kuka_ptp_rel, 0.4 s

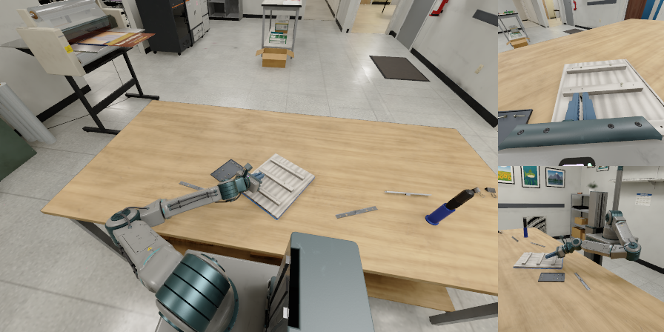R joints 20 111 -75 126 159 37 131, -9 -537 61, -47 -77 -42, -85 52 0, 6. Torso joints 520. Base. Head -80 47. Camera -62 71 772, 12 -67 -73, -98 -17 0

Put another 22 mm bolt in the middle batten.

PTP_REL {A1 0.76, A2 -0.19, A3 -0.24, A4 -0.70, A5 -0.26, A6 -0.31, A7 -0.03}
GRIP(0.1)
